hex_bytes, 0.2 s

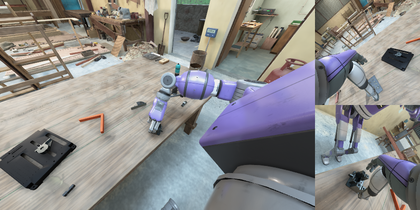R -12 449 314, -25 97 8, -29 0 -96, 75, tips 15 2 124, 23 92 125, 6 92 126, -10 40 66. L -531 137 -111, 0 100 0, 69 0 -73, 96, tips 15 12 123, 21 -106 124, 4 -106 125, -13 -107 122. Base. Head -43 45. Camera 509, 0 71 70, 100 0 0

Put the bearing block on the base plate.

81F7FF86F80881C7FC372800800800800800800800800800800800800800800800800800800000800800800800800800800800800800800800800800800800800
